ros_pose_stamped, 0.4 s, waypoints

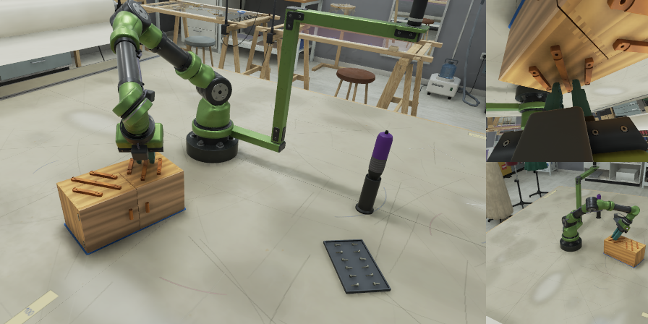R 329 34 897, -45 -36 -82, 63 -78 0, 19. Camera 879 607 1348, -75 -42 -51, -52 85 6
pose: {position: {x: 0.3291, y: 0.0338, z: 0.8970}, orientation: {x: 0.899, y: 0.317, z: -0.284, w: 0.100}}
gripper: {position: 0.0191}

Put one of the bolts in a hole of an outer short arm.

pose: {position: {x: 0.3276, y: 0.0539, z: 0.9358}, orientation: {x: 0.861, y: 0.415, z: -0.267, w: 0.125}}
gripper: {position: 0.0331}
